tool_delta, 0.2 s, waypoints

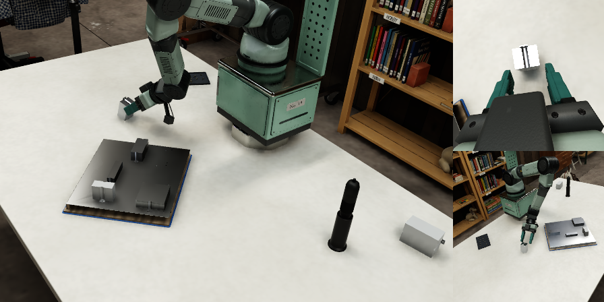R -237 869 1484, -63 65 43, 57 0 82, 55. Camera 1687, 4 57 82, 100 -7 0

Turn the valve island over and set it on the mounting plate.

R501500523500499499500
